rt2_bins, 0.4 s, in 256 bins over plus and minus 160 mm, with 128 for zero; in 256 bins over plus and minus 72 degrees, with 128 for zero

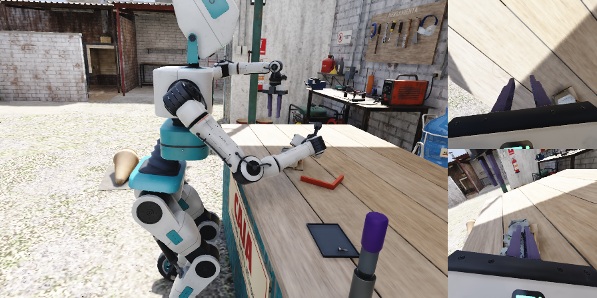R 538 90 83, 3 94 -34, 89 -18 -42, 7. L 478 417 166, 5 2 -100, 81 -59 3, 39. Base. Camera 166 -1172 479, 2 95 -31, 100 -2 3

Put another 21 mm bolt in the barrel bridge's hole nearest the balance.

0 129 126 125 128 128 128 255 128 128 128 128 128 128 178 128 128 128
